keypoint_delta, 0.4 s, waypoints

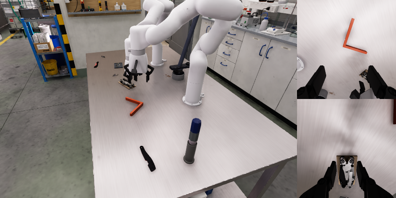R -115 569 1094, -1 100 0, -75 0 -66, 47. L -54 454 879, 0 100 0, -98 0 21, 89. Camera 645, 0 56 83, 100 0 0

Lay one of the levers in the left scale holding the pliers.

R421489602518501463504497481 L500500500
